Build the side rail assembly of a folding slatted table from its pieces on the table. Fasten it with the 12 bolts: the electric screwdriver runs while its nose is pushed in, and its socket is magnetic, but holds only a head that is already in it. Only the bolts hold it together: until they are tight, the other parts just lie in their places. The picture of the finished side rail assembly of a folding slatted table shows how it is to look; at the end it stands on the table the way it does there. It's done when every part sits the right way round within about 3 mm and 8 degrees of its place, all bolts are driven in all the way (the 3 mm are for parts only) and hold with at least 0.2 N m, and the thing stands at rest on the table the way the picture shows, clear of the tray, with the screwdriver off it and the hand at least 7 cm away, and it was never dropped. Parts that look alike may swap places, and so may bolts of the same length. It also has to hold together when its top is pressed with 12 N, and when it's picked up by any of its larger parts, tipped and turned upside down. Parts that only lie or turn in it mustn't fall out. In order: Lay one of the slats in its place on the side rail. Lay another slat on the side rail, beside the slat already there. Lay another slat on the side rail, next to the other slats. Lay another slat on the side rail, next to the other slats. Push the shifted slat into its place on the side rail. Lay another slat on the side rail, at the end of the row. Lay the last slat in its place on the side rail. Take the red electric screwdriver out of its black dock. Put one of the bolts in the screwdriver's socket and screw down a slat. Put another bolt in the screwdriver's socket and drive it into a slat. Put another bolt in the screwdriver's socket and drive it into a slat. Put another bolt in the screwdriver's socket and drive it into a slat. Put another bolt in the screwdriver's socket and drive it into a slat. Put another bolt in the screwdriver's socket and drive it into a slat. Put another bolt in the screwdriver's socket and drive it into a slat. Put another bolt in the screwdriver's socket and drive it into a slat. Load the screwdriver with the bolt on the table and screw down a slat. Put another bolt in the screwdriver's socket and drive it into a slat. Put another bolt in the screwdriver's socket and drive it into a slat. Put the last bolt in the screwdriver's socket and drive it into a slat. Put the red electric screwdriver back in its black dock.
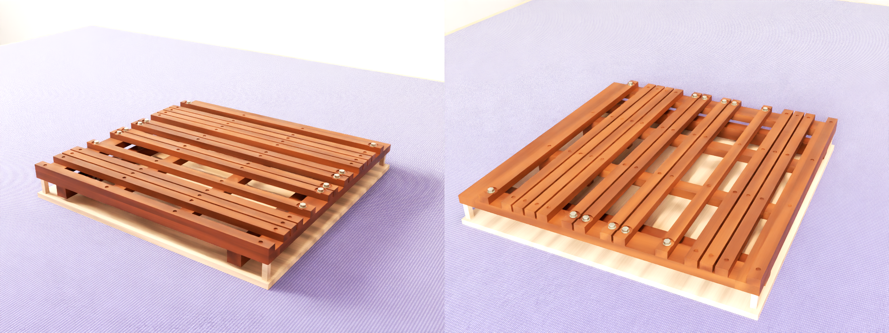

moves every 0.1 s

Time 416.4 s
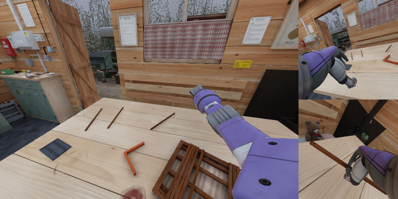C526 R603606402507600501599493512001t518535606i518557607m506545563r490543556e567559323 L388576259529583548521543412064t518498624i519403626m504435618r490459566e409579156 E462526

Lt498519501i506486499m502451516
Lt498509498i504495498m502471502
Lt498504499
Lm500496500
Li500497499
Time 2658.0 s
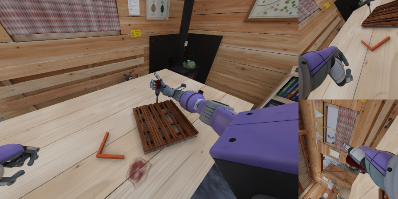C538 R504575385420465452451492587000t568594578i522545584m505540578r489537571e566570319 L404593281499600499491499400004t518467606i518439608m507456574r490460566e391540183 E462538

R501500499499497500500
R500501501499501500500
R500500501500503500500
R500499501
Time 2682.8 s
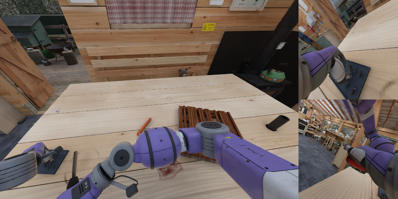C540 R447602243463581454432443454000t568594579i522545584m505540578r489537571e552576291 L386622295487599510577516438000t518459605i519447607m507455563r490456556e375539221 E498541

E643511
E624510
E595507
E560504
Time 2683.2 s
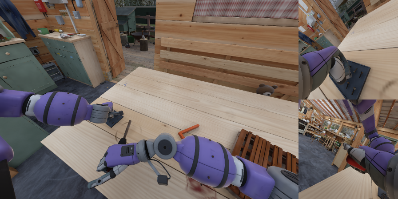C543 R467604269444581482418443499000t568594579i522545584m505540578r489537571e581577252 L445624346495599515530516406000t518459605i519447607m507455563r490456556e395541290 E529543

hold
hold
hold
hold
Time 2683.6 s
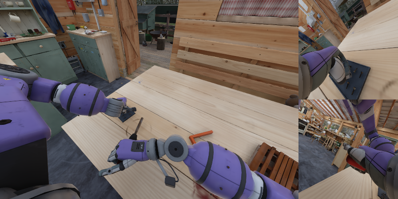C543 R471603276442581491419443512000t568594579i522545584m505540578r489537571e581577240 L462623355497599516514516402000t518459605i519447607m507455563r490456556e404540308 E536544

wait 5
Lt500496498
hold
L500496499
L500488499
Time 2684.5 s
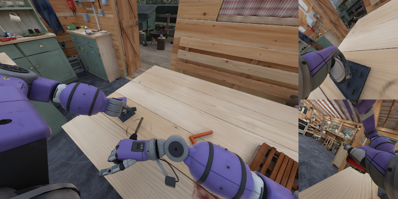C543 R472603276442581491419443513000t568594579i522545584m505540578r489537571e581577240 L462622355497599516514516402000t518459605i519447607m507455563r490456556e404540308 E536544

L501480499500502500500
L504473499500505501500
L508472497499509503500
L511477495498515504500
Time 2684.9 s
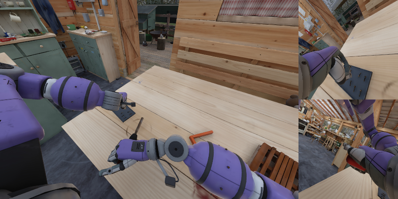C543 R472603276442581491419443513000t568594579i522545584m505540578r489537571e581577240 L464611354496599516504516401000t518459605i519447607m507455563r490456556e401537305 E536544

L513484494497520505500
L513489494497520505500
L514491494497520504500
L512491495497518504500
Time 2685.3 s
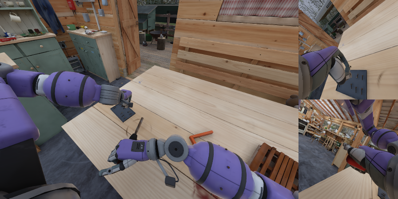C543 R472603276442581491419443513000t568594579i522545584m505540578r489537571e581577240 L469607351493599513478511403000t518459605i519447607m507455563r490456556e398534303 E536544

L511491495497518504500
L511492495497517503500
L511492495497516503500
L511492495497516503500
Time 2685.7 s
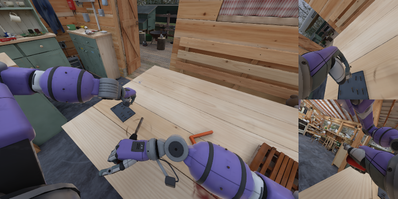C543 R472603276442581491419443513000t568594579i522545584m505540578r489537571e581577240 L474603349490599510451504413000t518459605i519447607m507455563r490456556e398533302 E536544

L511493496497516503500
L510494496497515503500
L510493496497515503500
L510492495497515503500
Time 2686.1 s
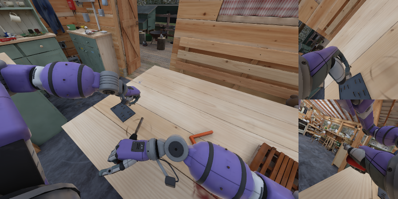C543 R472603276442581491419443513000t568594579i522545584m505540578r489537571e581577240 L479600347488599508433498426000t518459605i519447607m507455563r490456556e398533303 E536544

L510493495497514502500
L510494495497514502500
L509494496496514502500
L510493496496514503500
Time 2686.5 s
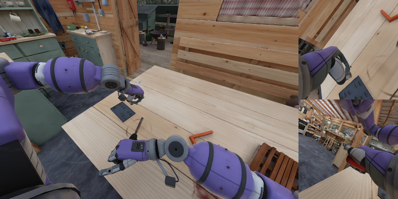C543 R472603276442581491419443513000t568594579i522545584m505540578r489537571e581577240 L482598345486599507421493440000t518459605i519447607m507455563r490456556e400533304 E536544

L510493496497514503500
L510493495497515502500
L509494495496514502500
L510493495496515502500e510498509
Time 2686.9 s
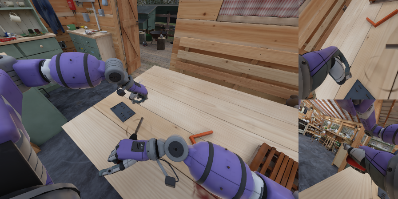C543 R472603276442581491419443513000t568594579i522545584m505540578r489537571e581577240 L487595343483598504409486461000t518459605i519447607m507455563r490456556e402534307 E536544

L511493496496515502500
L511493496496515502500
L511494495495516503500t500496499
L511492495495516503500
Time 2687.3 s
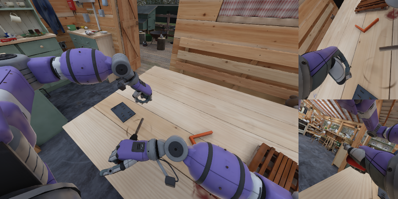C543 R469606281442581492419443513000t568594579i522545584m505540578r489537571e579580244 L490595345480598502403481484000t518459606i519447607m507455563r490456556e405537317 E536544

R500499500 L512492494495517502500
L513491494495517502500
L513491495495517502500
L512491495494518502500
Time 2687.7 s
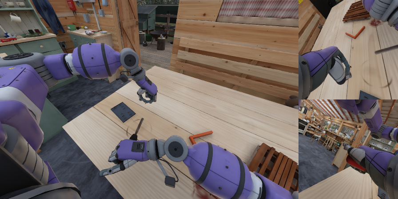C543 R469606281442581492419443513000t568594579i522545584m505540578r489537571e579580244 L495592343478598500403478511000t517459606i519446607m507455563r490456556e412538322 E536544

L511492495494517502500
L510494495495514502500e518498511
R500499500500500500500 L508496496497510501500
hold
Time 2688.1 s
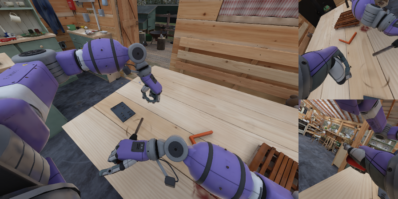C543 R469606281441581492419443513000t568594579i522545584m505540578r489537571e579579244 L498589341476597499407477530000t517459606i519447607m507455563r490456556e419538326 E536544

hold
L500501500500500501500
hold
L500500500500500500500
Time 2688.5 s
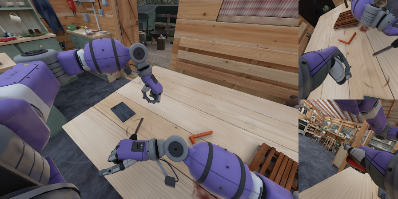C543 R469606281441580492419442513000t568594579i522545584m505540578r489537571e579579244 L499589341475597499408477530000t517459606i519447607m507455563r490456556e420538326 E536544

hold
hold
hold
Li502507495
hold
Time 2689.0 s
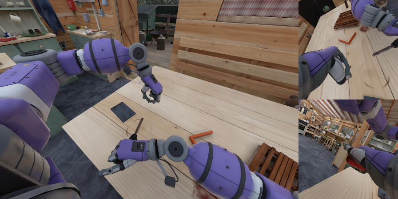C543 R469606281441580492419442513000t568594579i522545584m505540578r489537571e579579244 L498589341475597499407477530000t517459606i519447607m507455563r490456556e420538326 E536544

Li501506495
Lt501497499i500505497m500500501r500501501
Lt501495497i499503499
hold
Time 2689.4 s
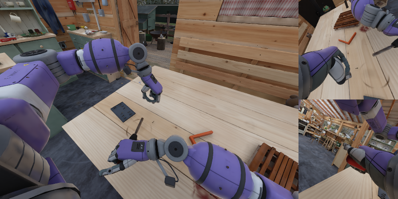C543 R469606281441580492419442513000t568594579i522545584m505540578r489537571e579579244 L498589341475597499407477530000t517459606i520448607m507455564r490457556e420538326 E536544

Lt501494497i500504498
Lm500500499r500500499
hold
Lr500499499
Li501505498
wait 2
Lt501494497
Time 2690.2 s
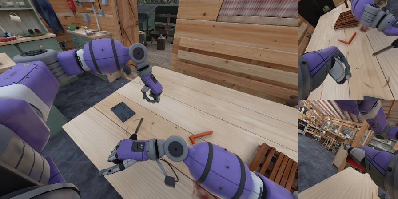C543 R469606281441581492419442513000t568594579i522545584m505540578r489537571e579579244 L498589341475597499407477530000t517458606i520448607m507455563r490456555e420538326 E536544

hold
hold
Li501505497
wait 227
L501502500500500499500
L504510499499502495500t501496497i500503498m500501502r500501503
L508521498499505489500t501500499i500499500m500501506r500501505
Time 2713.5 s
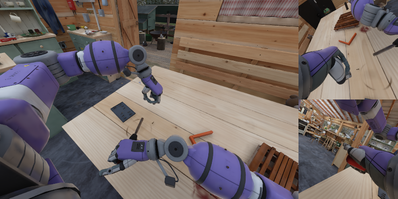C543 R469606281441580492419442513000t568594579i522545584m505540578r489537571e579579244 L500592341480598498407482532000t517458606i519448607m507456564r490457557e420538326 E536544

L512536496498508482500t500506500i499494500m500502508r500503508
L514547495498510479500t500503501i499496501m500500505r500501506
L510548497499507484500t500505501i499495501r500501505
L506543499500504491500t500503500m500500502r500501503
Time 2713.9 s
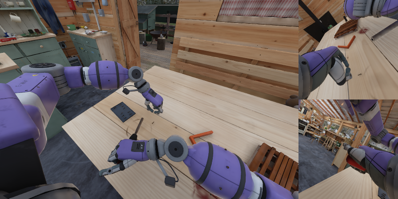C543 R469606280441581492419443513000t568594579i522545584m505540578r489537571e579579244 L505610339504600497410505543000t517463607i518443608m507456570r490459565e418546324 E536544

L503536500m499500502
L501528500e505508500
L500515500m500500502
Lm500500502
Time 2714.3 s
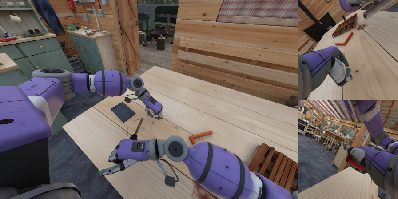C543 R469606281441581492419443513000t568594579i522545584m505540578r489537571e579580244 L506620339505600497410506544001t517465606i518441608m506457573r490460566e420551324 E536544

Lm500500502
hold
L500500500
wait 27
L499502499
L499507499
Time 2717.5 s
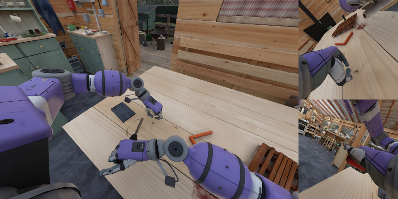C543 R469606281441580492419442513000t568594579i522545584m505540578r489537571e579580244 L506620339505600497410506544001t517465606i518441608m506457574r490460566e420551324 E536544

L498512498
L498516497
L498516497
L499513498
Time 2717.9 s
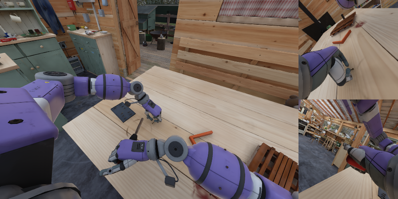C543 R469606281441581492419443513000t568594579i522545584m505540578r489537571e579580244 L505626338505600497410506544001t517465606i518441608m506457574r490460566e420554324 E536544

L500510499
L500508500
L499507500
L499506500
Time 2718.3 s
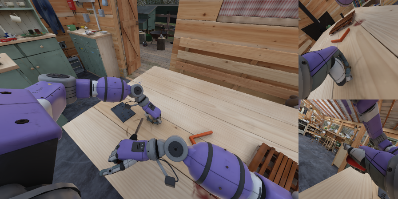C543 R469606281441581492419443513000t568594579i522545584m505540578r489537571e579580244 L505630338505600497410506544001t517465606i518441608m506457574r490460566e421555323 E536544

L500505500
hold
Lt500500501
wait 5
Lt500500502
Lt500498501i500502500
Lt500499500i500502499
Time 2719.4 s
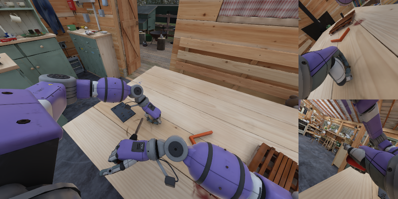C543 R469606281441581492419443513000t568594579i522545584m505540578r489537571e579580244 L505631338505600497410506544000t518464606i518442608m506457574r490460566e421556324 E536544

Lt500496498i501504498m500500498r500499498
Lt500495497i501505497m500500497r500500497
Lm500500497
Lt500497499i500503499m500500497r500500497
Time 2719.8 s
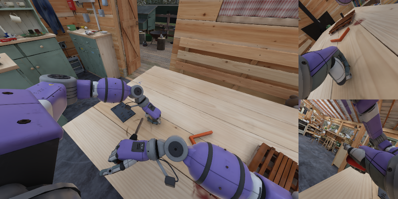C543 R469606281441580492419442513000t568594579i522545584m505540578r489537571e579580244 L505631338505600497410506544000t518460603i519446605m506457571r490460563e421556323 E536544

Lt500498500m500500497r500500497
Li500503500m500500497
Lt500498500m500500497r500499497
Lt501497500i501504499m500500497
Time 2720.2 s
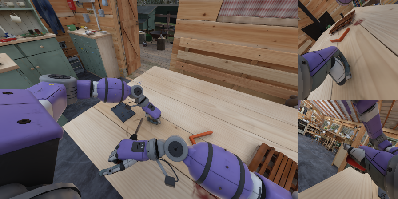C543 R469606281441581492419442513000t568594579i522545584m505540578r489537571e579580244 L505631338506600497410506544000t518460604i519446606m506457567r490459559e421556324 E536544

Lm500500497r500499497
Lm500500497r500499497
Lt500496499i500504498m500499498
Lm500499498r500499499
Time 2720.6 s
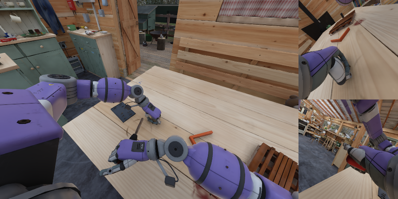C543 R469606281441581492419442513000t568594579i522545584m505540578r489537571e579580244 L505631338506600497410506544000t518460604i519446606m506456564r490458556e421556324 E536544

Lm500499499r500499499
Lt501498500i501503499
Lt500499500i500502499m500500501r500500501
Lm500500503r500501502
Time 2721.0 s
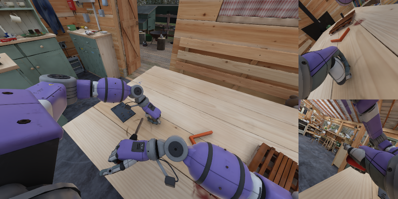C543 R469606281441581492419442513000t568594579i522545584m505540578r489537571e579580244 L505631338506600497410506544000t518459605i519446607m506455563r490457556e421556324 E536544

L499501500r500501503
L499499500m500500503
L500497500r500500502
L500495500i501503499
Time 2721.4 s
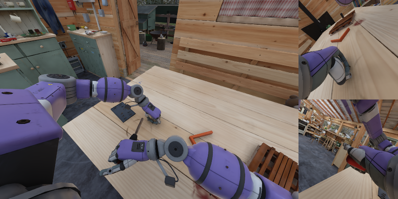C543 R469606281441580492419442513000t568594579i522545584m505540578r489537571e579580244 L505630338505600497410506544000t518459605i519446607m506456567r490458559e421555323 E536544

L500493500
L500492500
L500494500t500497499i500503498
Lt501497499i500504498m500500499r500500499
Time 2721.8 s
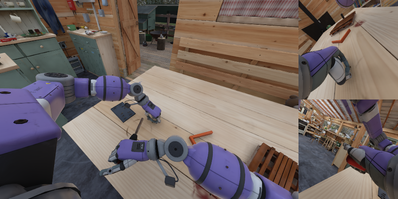C543 R469606281441581492419442513000t568594579i522545584m505540578r489537571e579580244 L505628338505600497410506544000t517460605i519447607m506456567r490458559e420554323 E536544

Lt501496498m500500498r500500498
Li501505498
Lt501495498i501505497m500500498r500499498
hold
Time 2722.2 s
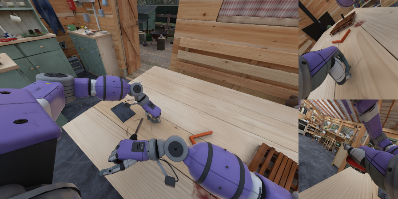C543 R469606281441581492419443513000t568594579i522545584m505540578r489537571e579580244 L505628338505600497410506544000t518460605i519447607m506456564r490457557e420554323 E536544

Lm500499498
Lr500500499
hold
L500497500
L500492501
L500484501
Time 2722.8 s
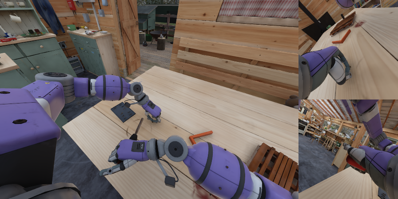C543 R469606281441580492419442513000t568594579i522545584m505540578r489537571e579580244 L505626338505600497410506544000t518460605i519447607m506455563r490457556e420554323 E536544

L500476500
L499470501500499502500e494484501
L497467502500498505500
L495467503500497507500
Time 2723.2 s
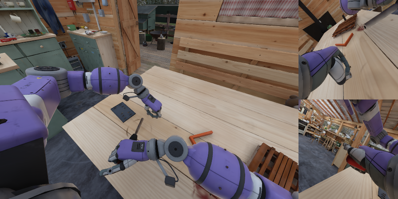C543 R469606281441580491419442513000t568594579i522545584m505540578r489537571e579580244 L504614339502600497410503543000t518460605i519447607m506455563r490457556e418548324 E536544

L494468504500495509500
L494469504501495511500
L494467504501495511500
L494468504501495511500
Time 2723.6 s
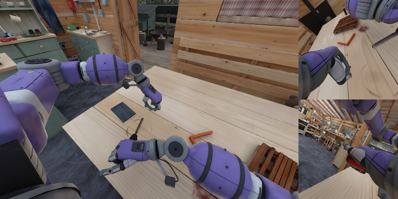C543 R469606281441580491419442513000t568594579i522545584m505540578r489537571e579580244 L501601340488599498407489536000t518460605i519447607m506455563r490457556e418543325 E536544

L494471503501496510500
L495476502501497508500
L497483501500498506500
L498490500500498504500
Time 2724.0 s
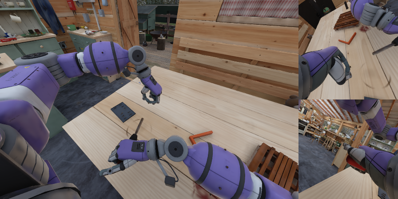C543 R469606281441580492419442513000t568594579i522545584m505540578r489537571e579580244 L498590341477597499407478531000t518459605i519447607m506455563r490457556e420539326 E536544

hold
L499499500500500500500
hold
hold
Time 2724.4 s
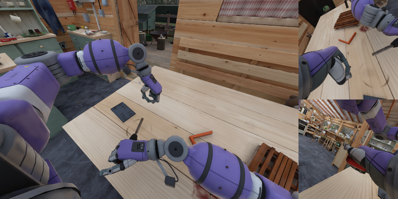C543 R469606281441581492419442513000t568594579i522545584m505540578r489537571e579580244 L498589341475597499407477530000t518459605i519447607m506455563r490457556e420539326 E536544

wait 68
R501499501
R502498506501499501500
R503496513502499504500
R505493522503498507500
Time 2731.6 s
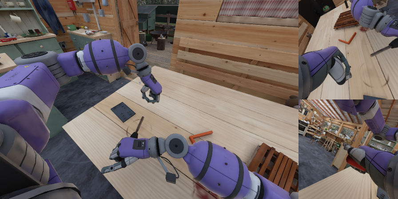C543 R470605283439579492421440512000t568594579i522545584m505540578r489537571e577581243 L498589341475597499407477530000t518459605i519447607m506455563r490457556e420539326 E536544

R507491529504498509500
R506491531504498509500
R505492528504499507500
R504494521503499504500
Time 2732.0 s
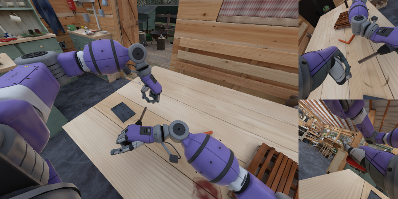C543 R472602295430571494429430506000t568594579i522545584m505540578r489537571e571585244 L498589341475597499407477530000t518459605i519447607m506455563r490457556e420539326 E536544

R504497514
R503499507
R501499503
hold
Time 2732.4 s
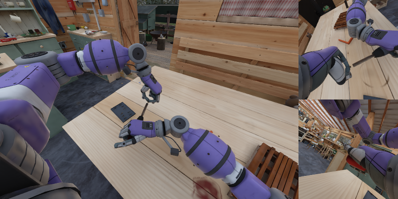C543 R473601299429570494430429505000t568594579i522545584m505540578r489537571e569585246 L498589341475597499407477530000t518459605i519447607m506455563r490457556e420539326 E536544

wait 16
Lt500495497
hold
hold
hold
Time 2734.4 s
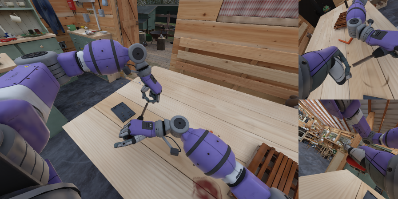C543 R473601299429570494430429505000t568594579i522545584m505540578r489537571e569585246 L498589341475597499407477530000t518459605i519447607m506455563r490457556e420539326 E536544

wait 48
L499500498
L498499495
hold
hold
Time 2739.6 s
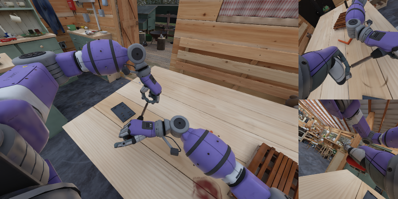C543 R473601299429570494430429505000t568594579i522545584m505540578r489537571e569585246 L497589340475597499407477530000t518459605i519447607m506455563r490457556e419539326 E536544

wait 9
Lt501495497
hold
hold
hold
hold
L499500500
hold
L499501498
